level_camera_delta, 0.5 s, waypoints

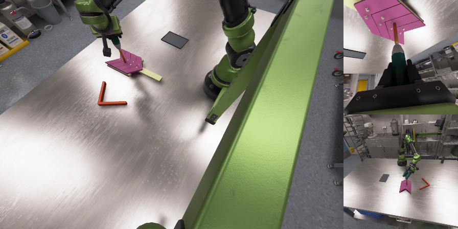R -252 351 532, -16 72 67, -97 0 -23, 35. Camera 1282, 0 92 40, 100 0 0

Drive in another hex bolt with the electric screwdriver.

R500504499499500500467
